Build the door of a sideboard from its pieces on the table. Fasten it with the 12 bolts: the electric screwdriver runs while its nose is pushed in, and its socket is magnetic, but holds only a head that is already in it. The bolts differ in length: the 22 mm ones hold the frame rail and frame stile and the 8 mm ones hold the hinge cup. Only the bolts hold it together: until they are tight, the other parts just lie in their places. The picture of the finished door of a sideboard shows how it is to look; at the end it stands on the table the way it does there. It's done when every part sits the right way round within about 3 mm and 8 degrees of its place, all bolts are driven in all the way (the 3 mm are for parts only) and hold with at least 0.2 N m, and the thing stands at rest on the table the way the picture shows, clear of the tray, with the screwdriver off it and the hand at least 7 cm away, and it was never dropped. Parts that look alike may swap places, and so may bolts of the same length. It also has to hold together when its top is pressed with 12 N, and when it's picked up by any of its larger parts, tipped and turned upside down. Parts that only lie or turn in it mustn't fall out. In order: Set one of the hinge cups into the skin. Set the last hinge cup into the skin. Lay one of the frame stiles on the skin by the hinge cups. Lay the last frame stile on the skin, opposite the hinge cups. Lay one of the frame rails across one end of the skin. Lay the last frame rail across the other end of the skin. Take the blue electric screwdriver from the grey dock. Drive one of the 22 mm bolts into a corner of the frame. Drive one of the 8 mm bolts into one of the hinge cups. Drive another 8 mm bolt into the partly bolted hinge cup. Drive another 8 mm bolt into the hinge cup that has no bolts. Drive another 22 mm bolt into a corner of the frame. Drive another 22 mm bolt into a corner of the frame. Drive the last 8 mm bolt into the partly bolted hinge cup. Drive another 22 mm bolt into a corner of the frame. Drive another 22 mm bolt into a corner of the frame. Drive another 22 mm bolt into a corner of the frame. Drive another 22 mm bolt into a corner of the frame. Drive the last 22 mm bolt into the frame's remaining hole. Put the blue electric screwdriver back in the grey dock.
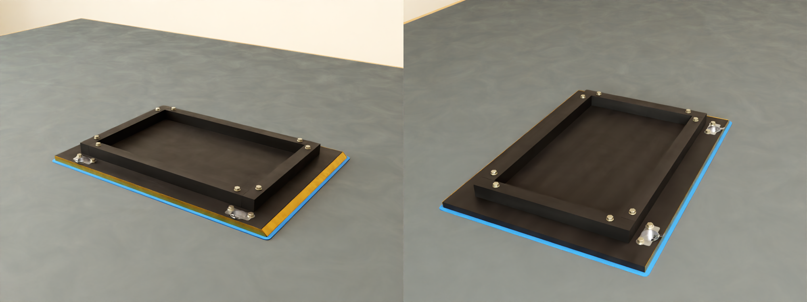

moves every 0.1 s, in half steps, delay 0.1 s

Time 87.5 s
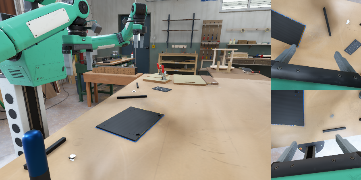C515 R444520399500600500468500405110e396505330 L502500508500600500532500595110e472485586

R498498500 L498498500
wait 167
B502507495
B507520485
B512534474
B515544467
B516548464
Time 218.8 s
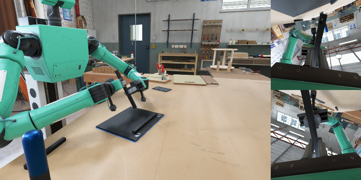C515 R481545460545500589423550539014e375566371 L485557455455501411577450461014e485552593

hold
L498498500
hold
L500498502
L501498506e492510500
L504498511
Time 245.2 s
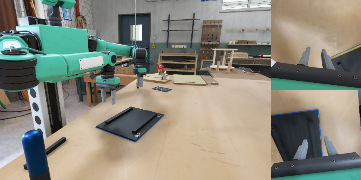C515 R461565435500600500412500548047e410511357 L505564516500600500531500405032e494511608

R435510420500494502500
R434508422500492502500
R434508422498492500500
R433510419498494500500e386484467
R433510419500494500503
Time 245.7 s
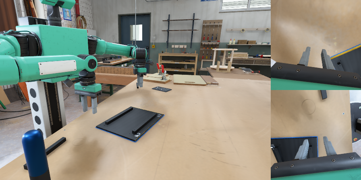C515 R443568413500600500409500542042e380510344 L505564516500600500531500405032e494511608

R434510422500494500500
R434512423500494502500
R437510426500494502495
R445506436500494500500
R453504448500494500500
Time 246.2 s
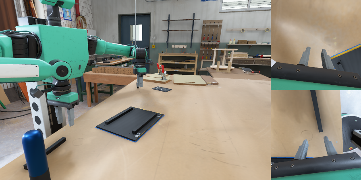C515 R425572392500600500407500536040e347506341 L505564516500600500531500405032e494511608

R468502465
R480500480
R489500492
hold
hold
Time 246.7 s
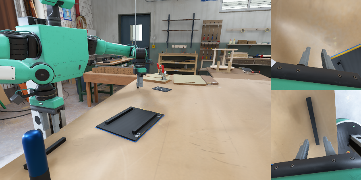C515 R417573383500600501406500534040e334503343 L505564516500600500531500405032e494511608

hold
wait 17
R500498500498498500503
R500506502
R501516504500500500492
R504534509
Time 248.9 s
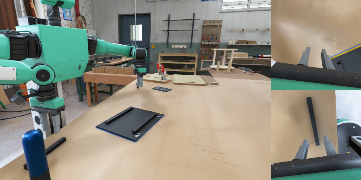C515 R417574383500600500406500533043e334503343 L505564516500600500531500405032e494511608

R505554515500500500494
R504556513e527516497
R500546508
R499534504
R500524502
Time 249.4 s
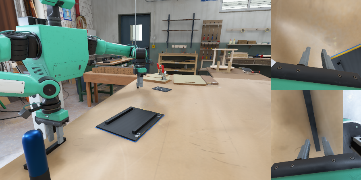C515 R418587386499600500406500533034e339507342 L505564516500600500531500405032e494511608

R500516500
R500510500
hold
hold
R498498502500500500466
hold
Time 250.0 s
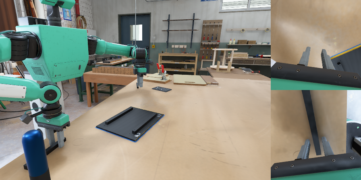C515 R419590386500600500406500533034e341509342 L505564516500600500531500405032e494511608

hold
hold
hold
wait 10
R498494500 L497496495498502502500
R498488502 L495494485495504503500
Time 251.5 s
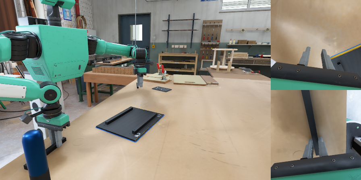C515 R418590386500600500406500533015e341509342 L505564516500600500531500405032e494511608

R498476502 L490492467491510504500
R500464500 L488488449485516505504
R504454503 L484482427480522506500
R506448511500498500500 L481478411474526507500
R523450529507482495500 L477474402470530508500
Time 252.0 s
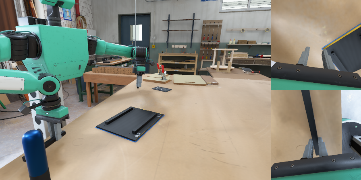C515 R419582386500600500406500533015e339507342 L502561501494599487517489402036e498513602

R538456553516462489500 L473472399468530508500
R551462569524450482500e540498496 L473472399468528506500e523516445
R556468577524446480500 L473474399467528504500
R560468579523446476500 L473472399465528501500
R559466581522448474500 L473472399465528501500
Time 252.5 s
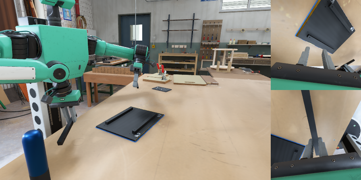C515 R432571402510598519401511494015e348506341 L495554473480591463491460409036e504518587

R559466581520450471500 L475470399464526499500
R559466581518450469500e556510503 L477470402464524497500
R556466578517450465500 L481472413468520498500
R556466578516452462500 L482476425472516496500
R556468578516454462500 L486486448480512496500
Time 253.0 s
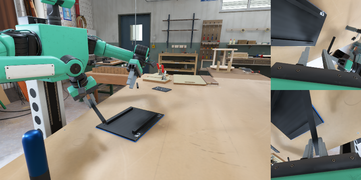C515 R449562424522588543422543454015e363509341 L488546447470576442472435429036e507525571

R558466579514456460500e559522512 L494490470486508497500
R551468571512462462500 L496494487
R541472559509470465500
R530480543507478475500 L498496502498500500500
R517488526503486484500
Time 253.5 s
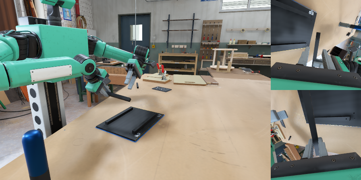C515 R463554442531573561462568438015e377515344 L487545440468571438467430437036e507529565

R507494514502494490500
R501496504
hold
hold
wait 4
L494502501
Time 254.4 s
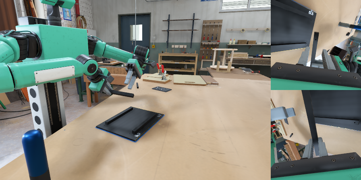C515 R465553444533570563468571437015e379517345 L487545441468571437467429437036e506529565

L488506500500498500503
L476512499502496502500e500502498
L464518499502496502493
L460524496502496502500
L463528491502496502500
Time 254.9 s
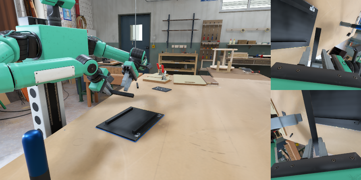C515 R465553444533570563468571437015e379517345 L481548440468571437470430435032e506530565

L476524489
L486516487
L492510490
L493506495
L496502497
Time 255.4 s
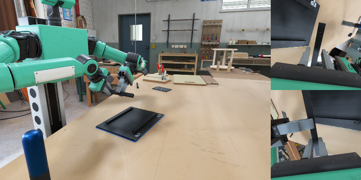C515 R465553444533570563468571437015e379517345 L476554437469571437472430435032e505533562

hold
hold
L498498502500500500468
hold
hold
L500498502
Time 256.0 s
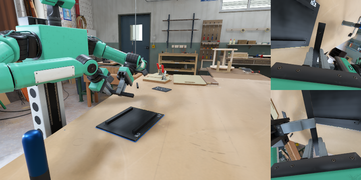C515 R465553444533570563468571437015e379517345 L476554437469571437472430435014e505534561

hold
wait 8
R498498502500500500518
hold
hold
hold
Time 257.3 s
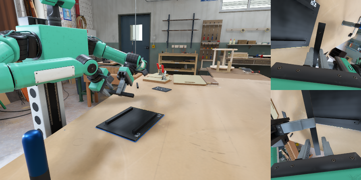C515 R464553444533570563468571437033e379517345 L476554437469571437472430435014e505534561

R498498500
R496494497
R494486491
R489476482
R482472468496500501500 L498500500502500500500
R471472449486500507500e468462487 L500506492505502497500
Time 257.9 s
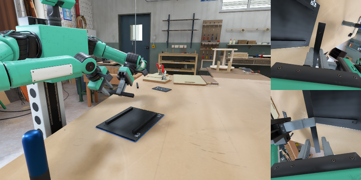C515 R463550442533570563468571437033e377516344 L476554437469571437472430435014e505534561

R463480429475500513500 L505512476512502492500
R455494409459500520500 L510520459521504486500
R447504396448500526500 L513526444531506480500
R447506389444500527500 L514534429540506475500
R449504396446500526500e496460497 L514540421544508472500
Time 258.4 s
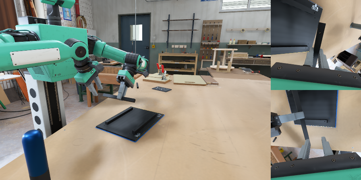C515 R452546421521590539459545420033e368504341 L478559428474583451463444426014e507528545

R455502409453500523500 L516540418546510473500
R463500429462500519500 L518536422544508474500
R475500454475500515500 L515532434537506477500
R487498475484500509500 L512522449530506482500
L508512469519504487500
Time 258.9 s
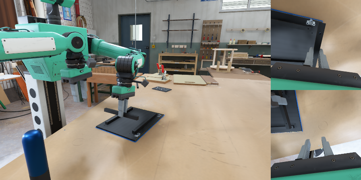C515 R441547398501600503455504411033e366497341 L482570406494599490448488415014e498515504

R498498502 L505506485509502494500
hold
L500498500
L500498502500500500500
hold
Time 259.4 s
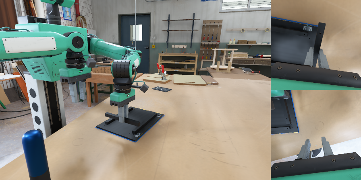C515 R441548397500600500455500411033e367497341 L483572401500600500446500416014e492513494

hold
hold
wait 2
L497500505
L494504509
L490512518
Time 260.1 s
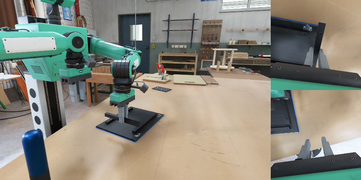C515 R441548397500600500455500411033e367497341 L483573401500600500446500416014e492513494

L484522529
L478532538
L476542546
L478544538500502500500
L487540524
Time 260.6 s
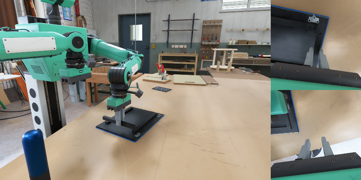C515 R441548397500600500455500411033e367497341 L478581410500600500446500416014e496518501

L494532511
L499522506
L501512506
L501504504
R499498504
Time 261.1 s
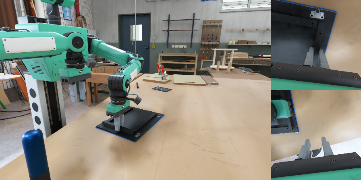C515 R441548397500600500455500411033e367497341 L478589413500600500445500416014e496523503

hold
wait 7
L501500504
L503504505
hold
L500502502
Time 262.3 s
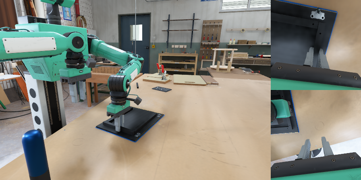C515 R441548397500600500455500411033e367497341 L478589413500600500445500416014e496524504

L502500502
L502500502
L502500502
L501500504
L499500506
L499500506500500498500
L497500505
